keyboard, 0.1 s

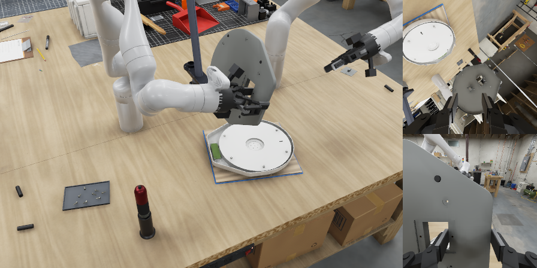R 151 626 835, 85 31 42, 45 -3 -89, 68. L 425 642 1030, -86 30 -42, 15 -65 -75, 43. Camera 1741, 0 67 74, 100 0 0

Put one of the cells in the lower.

R> a3 f7 w4 i2 e1 j3 x13 L> d15 f9 w14 e1 l3 x2
